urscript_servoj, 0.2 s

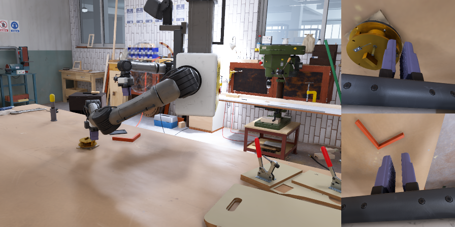R joints 87 60 -83 106 95 -97 66, 489 -330 264, -8 3 -100, -34 -94 0, 14. L joints 61 6 -71 69 57 -93 99, 568 -20 65, 0 0 -100, -65 76 0, 11. Torso joints 315. Base. Camera -160 1422 557, 20 -95 -22, -98 -21 1
servoj([1.5230, 1.0482, -1.4422, 1.8424, 1.6497, -1.6993, 1.1482]) # right
rq_move(217) # right
servoj([1.0626, 0.0998, -1.2441, 1.2112, 1.0031, -1.6188, 1.7201]) # left
rq_move(225) # left
set_torso([0.315])
set_base([0.000, 0.000, 0.0000])

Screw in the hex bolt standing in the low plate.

servoj([1.0408, 0.0682, -1.1866, 1.1690, 0.9527, -1.6432, 2.1358]) # left
set_base([0.000, 0.000, 0.0001])
